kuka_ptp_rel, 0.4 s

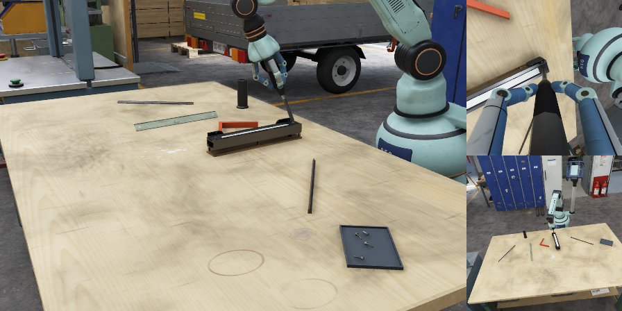R joints 21 20 89 2 85 -158, 376 -152 175, -39 12 -91, -64 68 36, 23, tips 0 -19 145, 20 9 147, -15 10 145. Torso joints 155. Base. Camera 1169 1115 489, -42 -84 -34, -89 46 -1

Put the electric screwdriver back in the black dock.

PTP_REL {A1 0.11, A2 -1.49, A3 1.14, A4 -0.03, A5 -0.88, A6 -0.09}
GRIP(8.4)
